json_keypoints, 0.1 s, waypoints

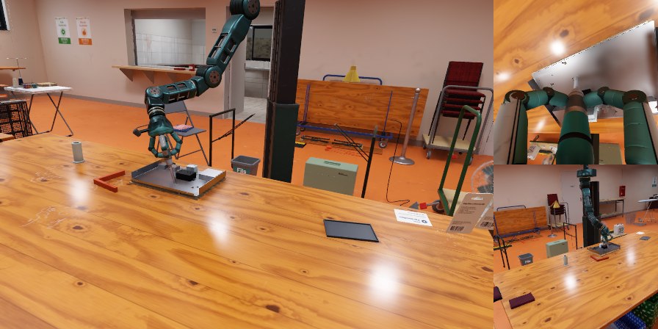R 384 346 113, -23 14 -96, 8 -98 -17, 24, tips 0 -21 135, 18 11 134, -17 10 133. Base. Camera 231 1474 494, -12 -93 -34, -99 11 5
{"arm": {"points": [411.9, 328.7, 228.5, 382.0, 367.7, 116.8, 385.5, 324.1, 109.4], "thumb": [0.0, -20.7, 134.6], "index": [18.2, 10.5, 133.8], "middle": [-17.0, 9.8, 133.4]}, "base": [0.0, 0.0, 0.000]}

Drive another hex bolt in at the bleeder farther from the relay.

{"arm": {"points": [410.6, 329.8, 229.4, 382.1, 360.6, 116.1, 384.4, 332.1, 111.5], "thumb": [0.0, -11.6, 128.8], "index": [0.8, 0.6, 119.5], "middle": [-1.0, 5.8, 122.5]}, "base": [0.0, 0.0, 0.001]}
